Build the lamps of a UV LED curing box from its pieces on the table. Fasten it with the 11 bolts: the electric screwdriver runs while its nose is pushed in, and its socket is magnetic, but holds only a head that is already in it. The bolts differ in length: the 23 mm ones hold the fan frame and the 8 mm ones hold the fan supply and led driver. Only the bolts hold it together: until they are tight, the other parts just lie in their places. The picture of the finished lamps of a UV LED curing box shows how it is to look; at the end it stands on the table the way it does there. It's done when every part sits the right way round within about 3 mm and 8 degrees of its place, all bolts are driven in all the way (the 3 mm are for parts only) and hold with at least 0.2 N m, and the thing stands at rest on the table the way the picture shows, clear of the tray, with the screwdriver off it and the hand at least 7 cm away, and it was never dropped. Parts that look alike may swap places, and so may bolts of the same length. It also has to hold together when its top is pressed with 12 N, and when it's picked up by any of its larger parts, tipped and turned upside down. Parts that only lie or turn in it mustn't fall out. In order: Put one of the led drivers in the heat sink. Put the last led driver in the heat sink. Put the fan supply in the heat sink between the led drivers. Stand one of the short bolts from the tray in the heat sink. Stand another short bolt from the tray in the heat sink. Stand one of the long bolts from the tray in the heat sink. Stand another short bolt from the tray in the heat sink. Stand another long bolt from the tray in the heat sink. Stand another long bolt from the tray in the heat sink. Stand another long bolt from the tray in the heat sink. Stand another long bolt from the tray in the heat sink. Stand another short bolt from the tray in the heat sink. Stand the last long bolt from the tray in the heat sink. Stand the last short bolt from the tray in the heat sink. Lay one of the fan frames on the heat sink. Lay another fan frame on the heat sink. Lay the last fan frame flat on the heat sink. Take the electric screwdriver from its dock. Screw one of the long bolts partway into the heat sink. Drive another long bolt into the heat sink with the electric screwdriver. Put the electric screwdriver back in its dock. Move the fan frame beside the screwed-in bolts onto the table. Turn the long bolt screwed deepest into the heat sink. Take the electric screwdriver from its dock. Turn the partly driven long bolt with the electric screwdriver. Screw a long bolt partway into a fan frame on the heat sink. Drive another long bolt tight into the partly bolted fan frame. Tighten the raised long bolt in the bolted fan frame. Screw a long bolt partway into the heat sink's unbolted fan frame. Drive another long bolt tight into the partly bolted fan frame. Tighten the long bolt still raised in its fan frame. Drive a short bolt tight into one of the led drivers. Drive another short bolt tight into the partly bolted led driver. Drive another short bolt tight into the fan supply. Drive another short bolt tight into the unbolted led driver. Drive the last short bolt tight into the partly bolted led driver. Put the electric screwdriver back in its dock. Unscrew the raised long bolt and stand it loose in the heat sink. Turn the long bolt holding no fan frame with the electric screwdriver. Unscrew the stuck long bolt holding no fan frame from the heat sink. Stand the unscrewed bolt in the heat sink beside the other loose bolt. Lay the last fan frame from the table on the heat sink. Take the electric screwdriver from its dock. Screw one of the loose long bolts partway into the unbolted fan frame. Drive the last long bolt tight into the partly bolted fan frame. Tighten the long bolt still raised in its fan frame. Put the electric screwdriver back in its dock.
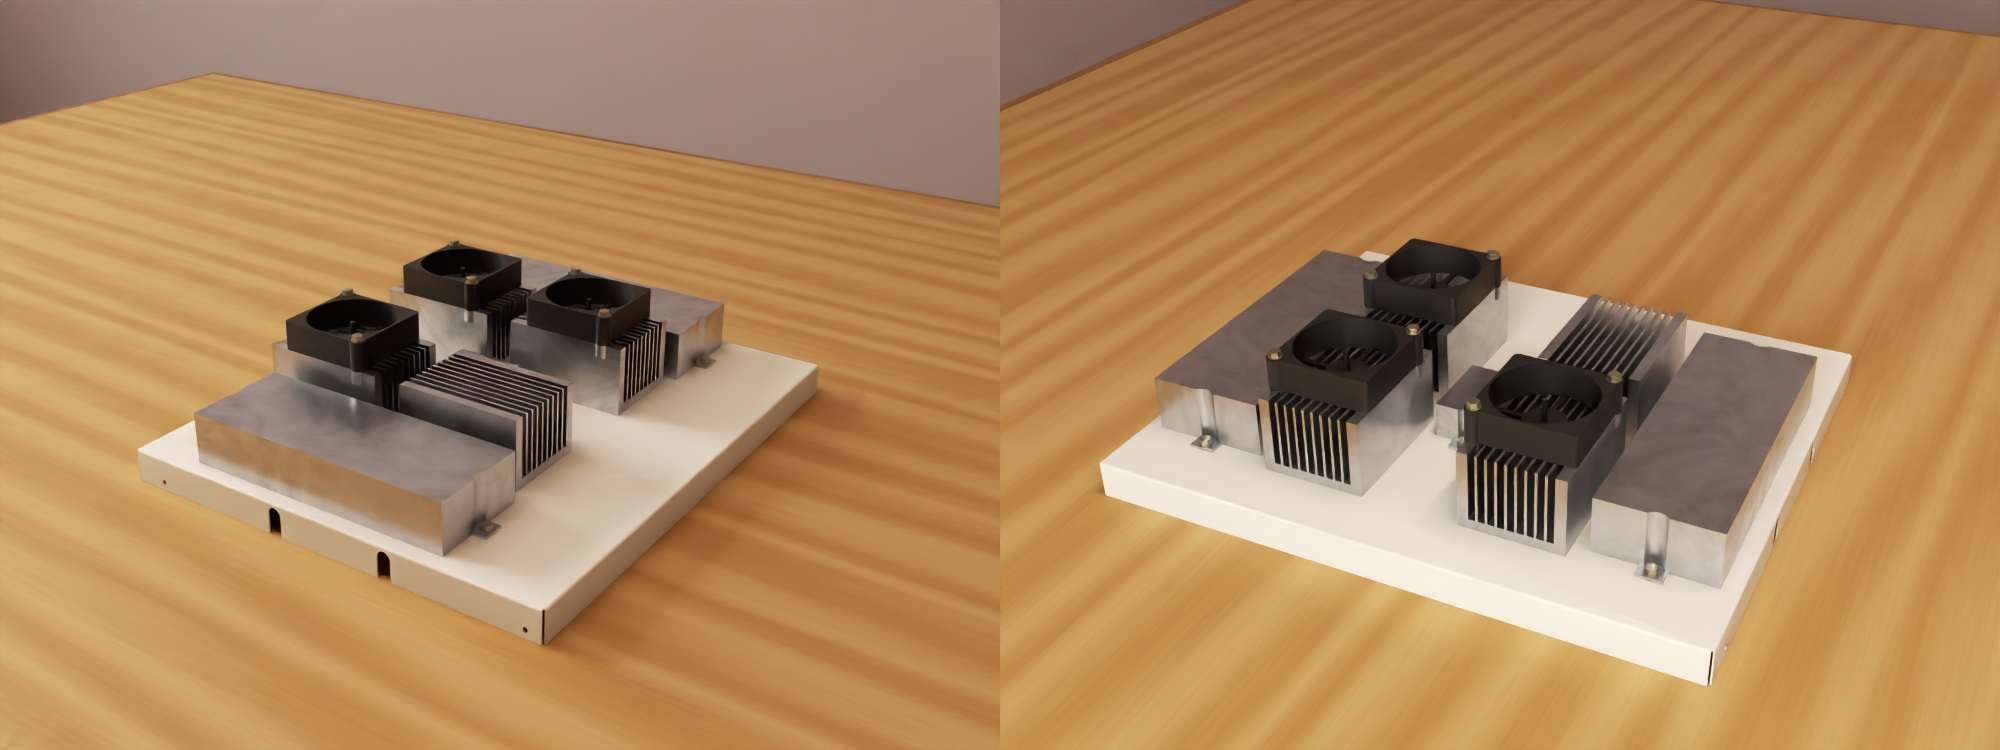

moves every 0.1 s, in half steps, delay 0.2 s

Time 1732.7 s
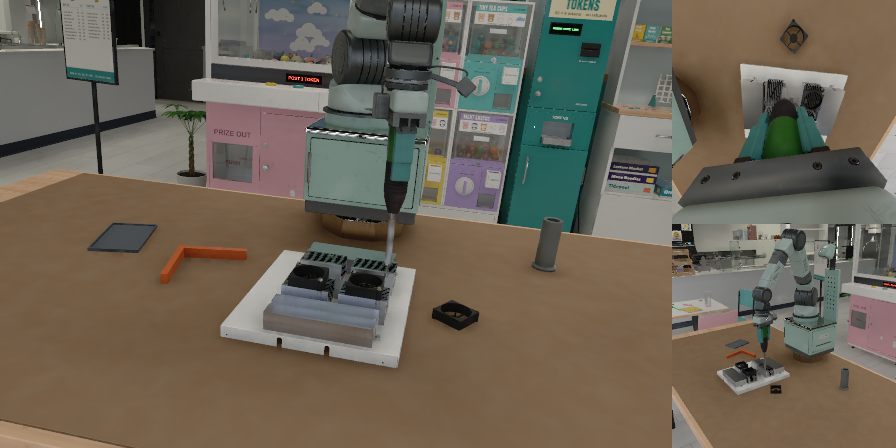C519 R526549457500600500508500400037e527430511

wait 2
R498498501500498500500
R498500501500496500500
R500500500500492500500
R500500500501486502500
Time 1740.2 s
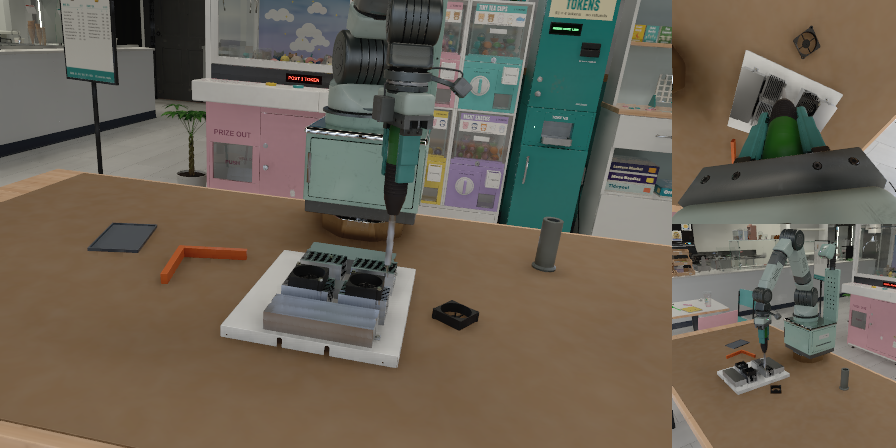C519 R526550457500600500537500407037e525430511

hold
hold
hold
hold
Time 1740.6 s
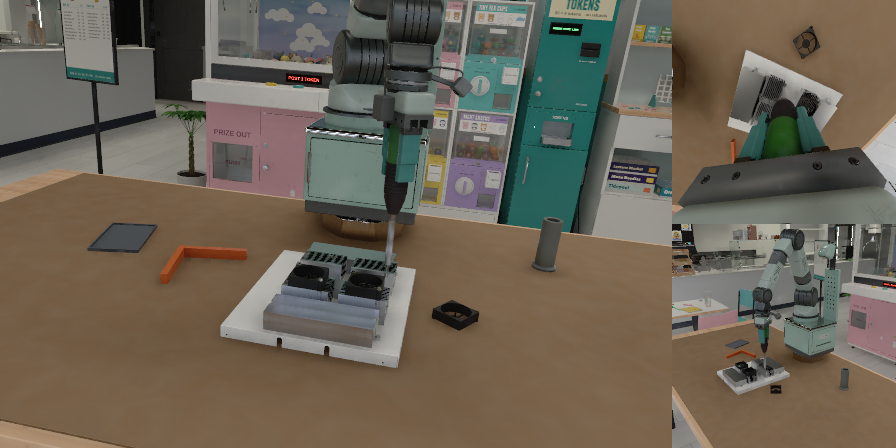C519 R526550457500600500537500407037e525430511

hold
R500498500
R500500500
R498500501500502500500
R498502501
R497502502
R498500501
hold
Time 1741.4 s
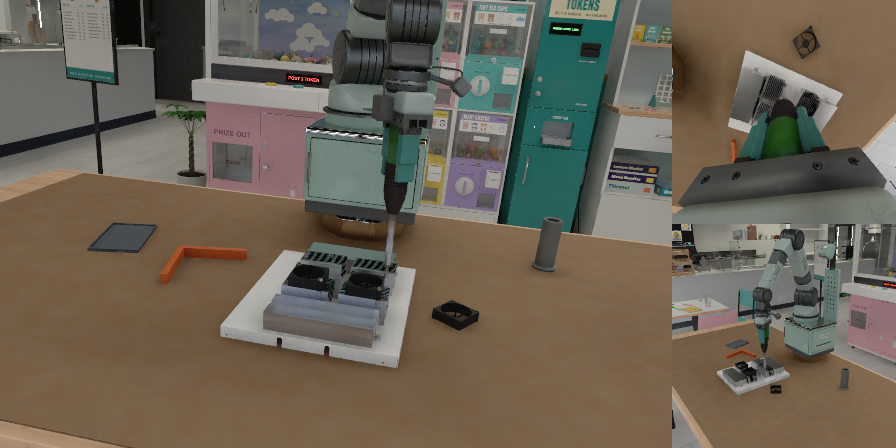C519 R526550457501600499537499407037e525430511

R500500500
R502500499
hold
hold
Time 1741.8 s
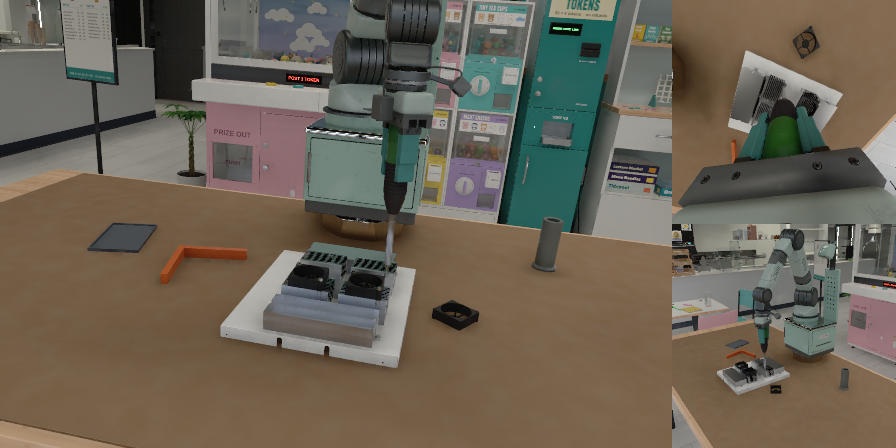C519 R526550457501600500537499407037e525430511

hold
R500498500
hold
hold
hold
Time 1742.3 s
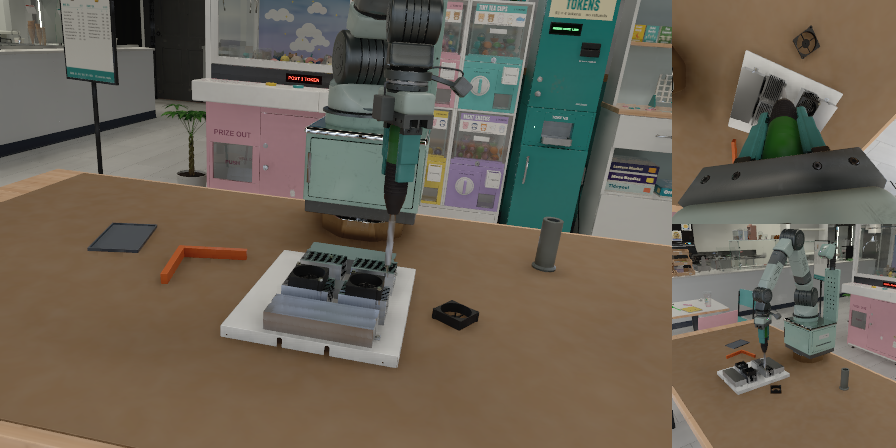C519 R526550457500600500537500407037e525430511

hold
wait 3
R500500500500496500500
R500500500500488500500
R500500500500482500500
